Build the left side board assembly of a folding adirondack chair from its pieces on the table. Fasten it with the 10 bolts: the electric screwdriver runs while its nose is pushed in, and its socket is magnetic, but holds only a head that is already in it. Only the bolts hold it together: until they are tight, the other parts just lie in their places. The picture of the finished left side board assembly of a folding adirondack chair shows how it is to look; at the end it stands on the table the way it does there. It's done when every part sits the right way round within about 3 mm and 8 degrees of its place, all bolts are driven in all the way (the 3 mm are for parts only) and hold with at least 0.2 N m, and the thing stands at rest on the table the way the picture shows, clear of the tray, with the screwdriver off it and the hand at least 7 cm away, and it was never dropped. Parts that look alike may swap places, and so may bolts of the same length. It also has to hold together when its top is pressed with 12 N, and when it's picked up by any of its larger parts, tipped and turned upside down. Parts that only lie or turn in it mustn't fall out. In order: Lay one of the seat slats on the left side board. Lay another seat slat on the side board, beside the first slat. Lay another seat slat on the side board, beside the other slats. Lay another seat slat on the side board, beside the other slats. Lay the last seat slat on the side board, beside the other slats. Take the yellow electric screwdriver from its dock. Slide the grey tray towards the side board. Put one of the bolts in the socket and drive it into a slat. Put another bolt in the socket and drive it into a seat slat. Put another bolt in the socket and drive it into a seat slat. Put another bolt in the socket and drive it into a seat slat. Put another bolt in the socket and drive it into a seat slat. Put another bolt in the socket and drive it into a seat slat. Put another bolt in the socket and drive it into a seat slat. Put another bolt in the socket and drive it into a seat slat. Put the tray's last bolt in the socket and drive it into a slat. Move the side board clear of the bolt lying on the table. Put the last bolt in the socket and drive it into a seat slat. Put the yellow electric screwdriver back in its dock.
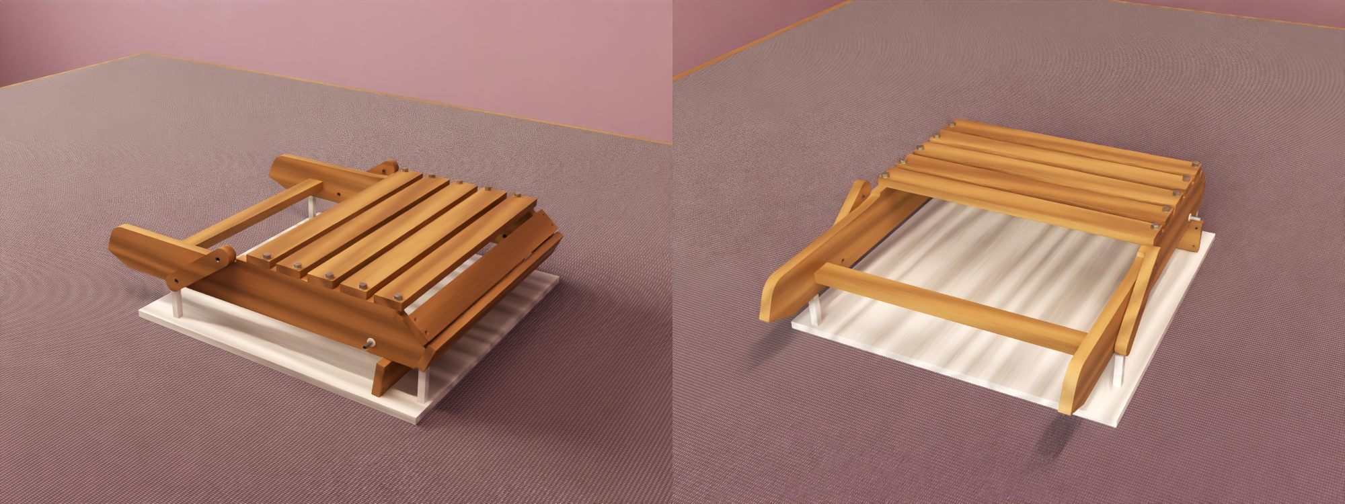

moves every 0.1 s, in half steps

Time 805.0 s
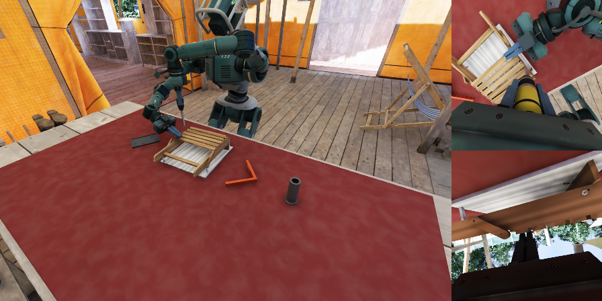C534 R446629464577537448556500583002e399609568 L447593484498600500481500598034e521531472

R471480531494500492500 L454472505
R460484544492500488500 L451474505
R448490558489500482500 L446478504
R443496564487500481500 L451482503
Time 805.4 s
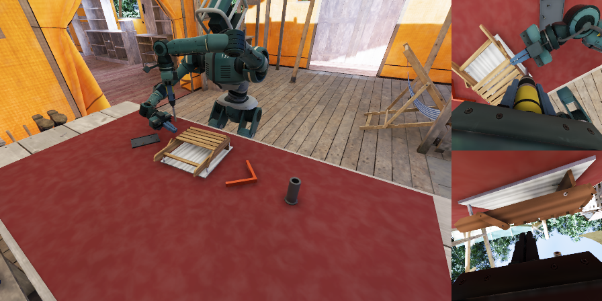C534 R438625473579527446557500583002e396611578 L436587485498600500481500598034e512531477

R447498560490500484500 L457488501
R457496547492498488500 L469496500
R470498532 L480504502
R482502521498500496500 L492508501
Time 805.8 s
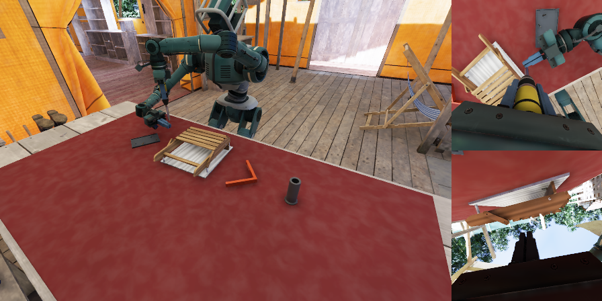C534 R429625483582517445556500583002e394614588 L429586486498600500481500598034e505532480

R490500512 L496508499
R495502506
L500502500
hold
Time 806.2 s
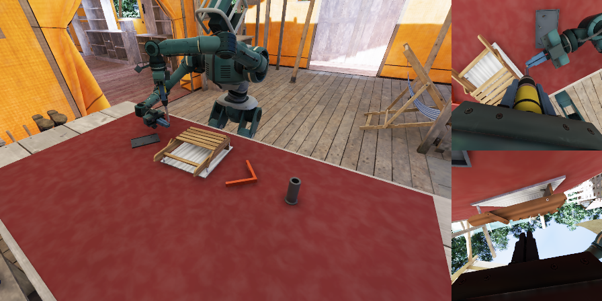C534 R427625485582516444556499583002e394614590 L429588486498600500481500598034e505533480

hold
hold
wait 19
L500498500500504500500
L497500500500510500500
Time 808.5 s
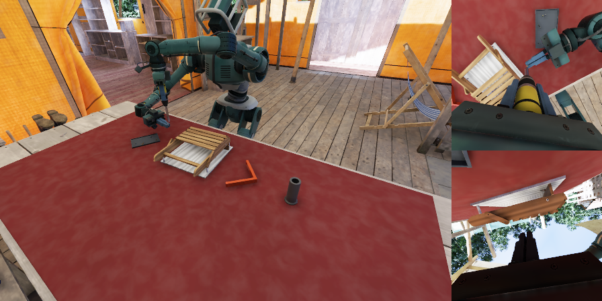C534 R427625485582516444556499583002e394614590 L429588486498600500483500599034e505533480

L496502499500520500500
L491502498500534500500
L491502498500540500500
L491502498500534500500
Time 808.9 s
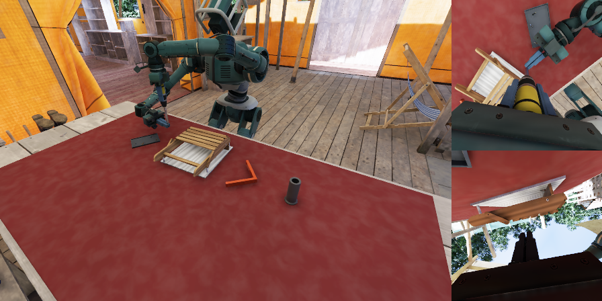C534 R427625485582516444556499583002e394614590 L427589485498600500506500600034e503535481

R500498500 L496504499500522500500
L498502499500510500500
L500502500
hold
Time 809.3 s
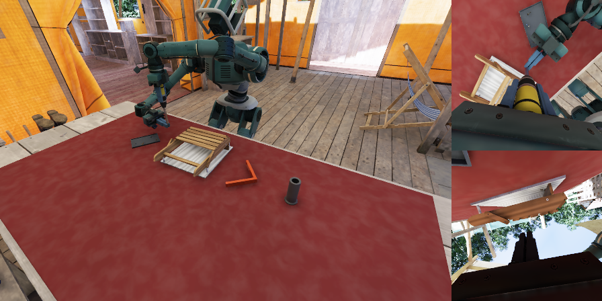C534 R427625485582516444556499583002e394614590 L427590485498600501513500599034e503536480

L500502500500500500500
hold
L501502498
hold
L501502498500502500500
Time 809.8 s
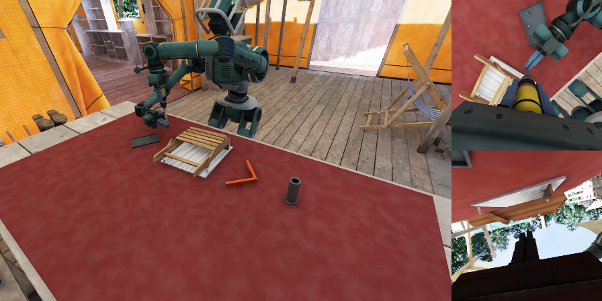C534 R427625485581517444556499583002e394614590 L427590485498600501514499599034e503536480

L501500498500508500500
L503500500500514500500
L504500501498516499500
L502500501498518499500
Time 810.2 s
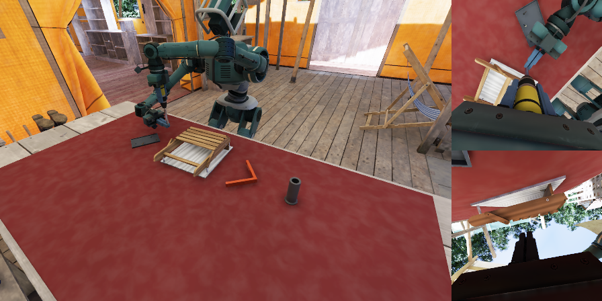C534 R427625485582517444556499583002e394614590 L427590485498600501523499597034e503536480

L500500503498518499500
L497500503500516500500
L497500500500516500500
L497500500500508500500
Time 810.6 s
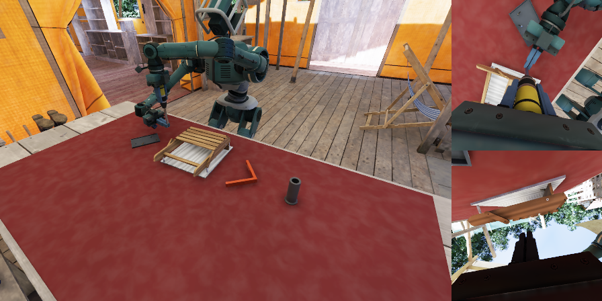C534 R427625485581516444556500583002e394614590 L427590485499600501535500594034e502537480

L500500500500476500500
L503500500500460500500
L501500498500488500500
L500500500500518500500
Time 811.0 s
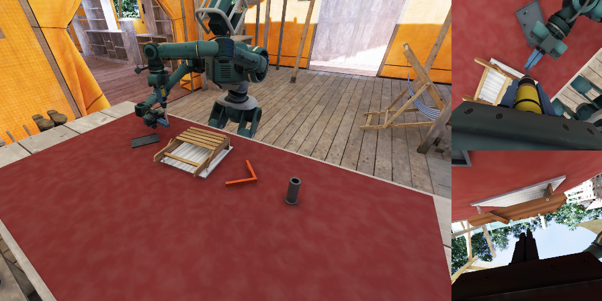C534 R427625485581516444556499583002e394614590 L427590485499600501523499597034e503537480

L500498500500516500500
L500496500500500500500
hold
hold
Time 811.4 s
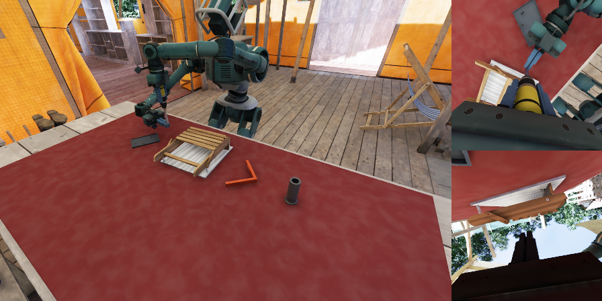C534 R427625485582516444556499583002e394614590 L427590485499600501526499597034e502537480

hold
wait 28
R502502501500500500515
R502502501500500500508
hold
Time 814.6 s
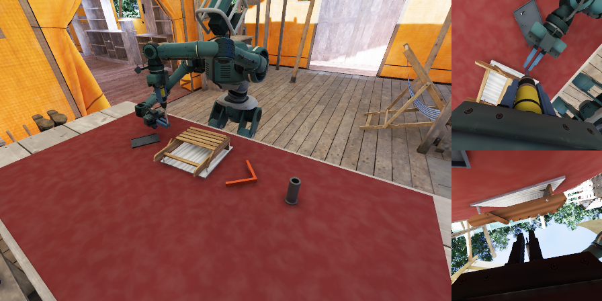C534 R427625485582516444556499583010e394614590 L427590485499600501525499597034e502537480

hold
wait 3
R496498502
R492500504500500503500
R482504509500498513500 L511498496500498500500
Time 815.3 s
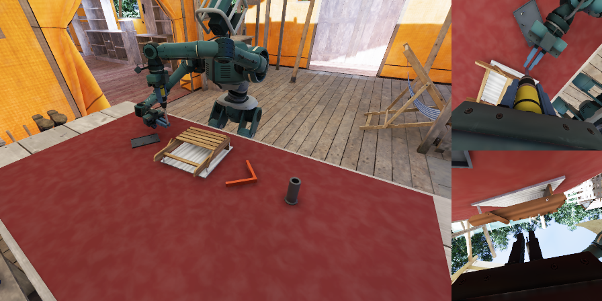C534 R426625485581517444556500583010e394613590 L427590485499600501526499597034e502537480

R473508514499496526500 L523498491500496500500
R463514516499492544500 L545498481500492500500e545484478
R459522515499488560500 L563500475500490500500
R457526513500482568500 L585500465500486500500
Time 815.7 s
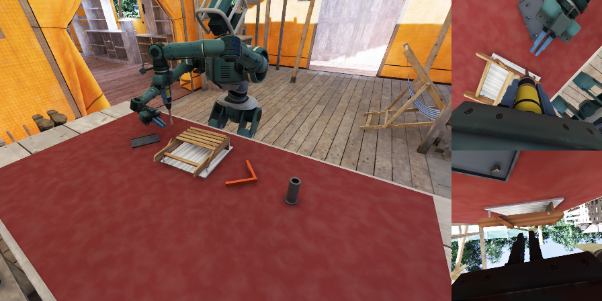C534 R419628488576540449550516585010e388607591 L435591482499600501521500598034e511535475

R455528516502476572500 L599502458500482500500
R452528517506472573500 L604500455500482500500
R450524518507468572500 L604498457500482500500
R450522518510464569500 L599498458501482498500
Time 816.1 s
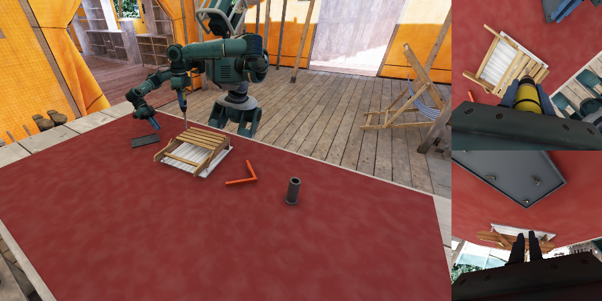C534 R410634492554576464519531593010e384596587 L456591472498600500508500600034e532534467

R450522518514462567500 L595500460500482497500e591498488
R450522518519460564500 L593502458500482497500
R450520518523458562500 L597502457500482500500
R456522518523460553500 L600502456500482500500
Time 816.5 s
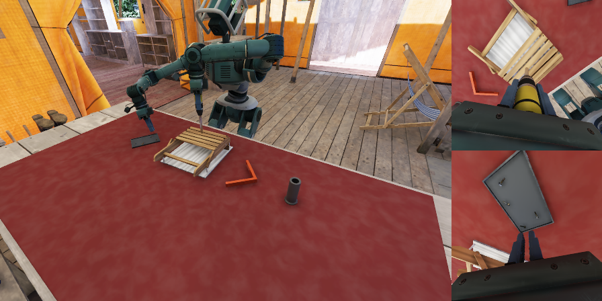C534 R400638496521597487479518596010e383589578 L476592463498600500495500600034e552535465

R463524516520468541500 L600502459500482500500e596514508
R474530512515478526500 L585504468500484500500
R485532505508488515500 L568508476500486500500
R493526502 L544512482500492497500
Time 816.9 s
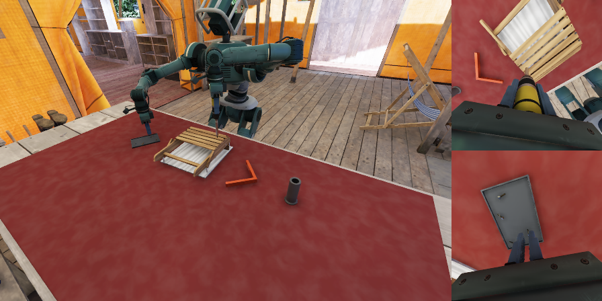C534 R394644498500600500460500592010e384587573 L494593456497600500483500599034e569538466

R499516502502498501500 L522512490500496497500
R502508501 L508510496
L503508500
hold
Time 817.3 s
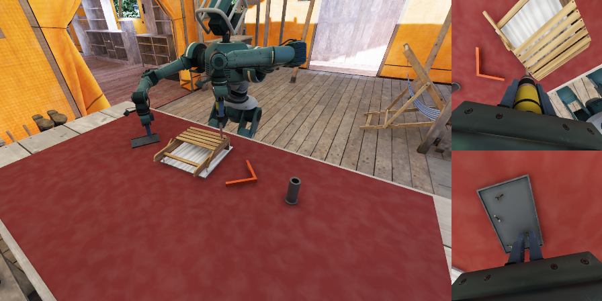C534 R394646498500600501459499591010e385588573 L497596455499600500482500598034e572540466

R500500500
hold
hold
hold
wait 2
